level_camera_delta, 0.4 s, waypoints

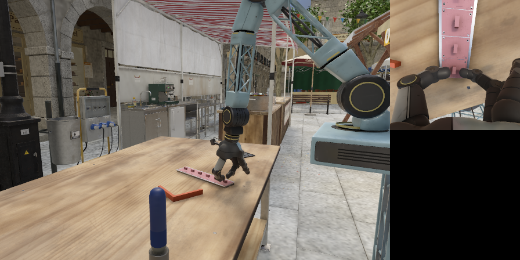R 128 387 1068, -11 98 16, 71 -3 70, 18, tips 0 -22 157, 30 124 157, 0 19 160, -30 122 159. Base. Camera 1177, 0 16 99, 100 0 0

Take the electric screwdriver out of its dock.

R501456499500500500501t500500500i500499500m500500500r500503497 B500500500
